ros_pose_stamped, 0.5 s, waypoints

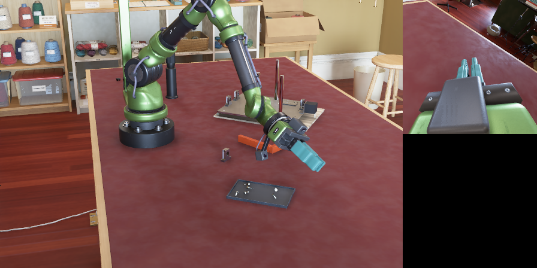R 331 -498 100, 38 -84 -39, -73 -53 44, 11. Camera -162 -1522 617, 20 91 -37, 98 -22 -1
pose: {position: {x: 0.3306, y: -0.4975, z: 0.0997}, orientation: {x: 0.788, y: -0.267, z: 0.377, w: 0.407}}
gripper: {position: 0.0111}

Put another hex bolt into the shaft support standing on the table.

pose: {position: {x: 0.2605, y: -0.4743, z: 0.0649}, orientation: {x: 0.724, y: -0.544, z: 0.299, w: 0.301}}
